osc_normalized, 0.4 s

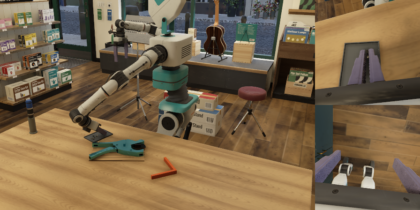R 486 -64 324, 0 0 -100, -1 -100 0, 128. L 235 541 22, -12 -72 -68, -99 17 0, 8. Base. Camera -783 1871 868, 41 -83 -37, -89 -45 1

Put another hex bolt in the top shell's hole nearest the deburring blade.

[0.000, 0.000, 0.000, 0.000, 0.000, 0.000, -1.00, -0.086, -0.037, 0.096, 0.123, -0.030, -0.080, 0.99, 0.000, 0.000, 0.000]
